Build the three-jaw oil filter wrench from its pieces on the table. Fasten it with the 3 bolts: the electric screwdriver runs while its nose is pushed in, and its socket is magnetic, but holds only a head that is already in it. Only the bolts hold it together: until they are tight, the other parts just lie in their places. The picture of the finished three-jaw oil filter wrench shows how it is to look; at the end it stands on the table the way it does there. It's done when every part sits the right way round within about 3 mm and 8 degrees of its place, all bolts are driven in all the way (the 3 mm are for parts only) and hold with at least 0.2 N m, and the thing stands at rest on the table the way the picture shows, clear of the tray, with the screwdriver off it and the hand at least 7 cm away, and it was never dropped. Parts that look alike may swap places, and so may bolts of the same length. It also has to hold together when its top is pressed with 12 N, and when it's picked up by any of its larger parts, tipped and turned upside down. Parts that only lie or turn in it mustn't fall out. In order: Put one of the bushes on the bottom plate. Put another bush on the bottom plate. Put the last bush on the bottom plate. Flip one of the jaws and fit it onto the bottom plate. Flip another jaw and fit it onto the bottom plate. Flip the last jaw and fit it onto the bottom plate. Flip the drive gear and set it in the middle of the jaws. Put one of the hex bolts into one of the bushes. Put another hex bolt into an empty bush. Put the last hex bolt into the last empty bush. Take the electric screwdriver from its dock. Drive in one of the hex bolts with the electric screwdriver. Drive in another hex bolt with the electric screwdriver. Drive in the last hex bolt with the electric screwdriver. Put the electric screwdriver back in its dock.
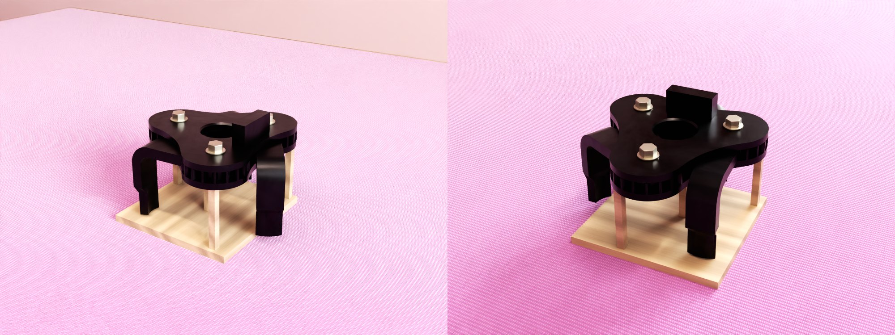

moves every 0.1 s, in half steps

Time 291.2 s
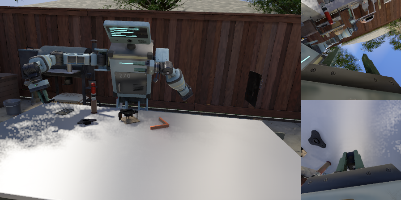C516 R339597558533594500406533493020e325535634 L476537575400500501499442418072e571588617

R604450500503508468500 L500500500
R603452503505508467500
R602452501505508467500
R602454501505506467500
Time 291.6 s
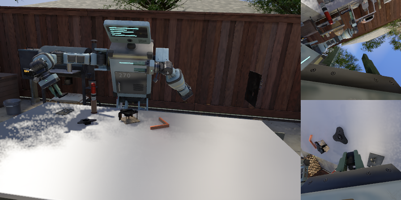C516 R362587558554584499416554500020e325535635 L475537575400500501499442418072e571587617

R600452499505506467500e503496494
R598452499505506467500
R596450499505506467500
R597452501507506467500
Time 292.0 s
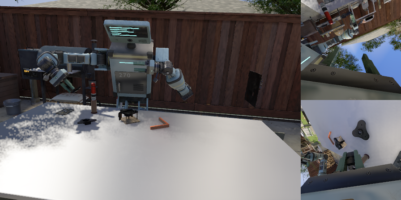C516 R383577558572570499430572506020e326535633 L475537575400500501499442418072e571587617

R597452501507506467500
R599452501507506467500e507500485
R599452501507504467500
R597450501507504467500
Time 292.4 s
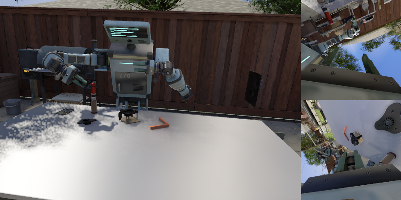C516 R404567559586551500449585512020e327535630 L475538575400500501499443418072e571588617

R595448501507504467500
R595448501509504467500
R595450501509504467500e517506470
R595450501507504467500
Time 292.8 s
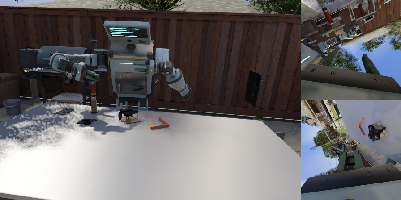C516 R425555559596529499471594519020e331537624 L475537575400500501499442418072e571588616

R592450500509502465500
R592448500509502465500
R588456498507502467500
R582464498506500475500
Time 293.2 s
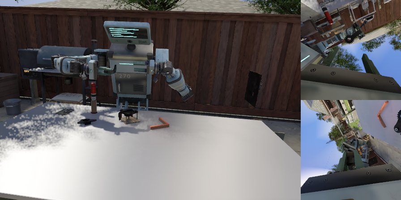C516 R445545559600505499495597524020e337542616 L475537575400500501499442418072e571588616

R572478499
R560488501502500496500
R548496502
R534498501
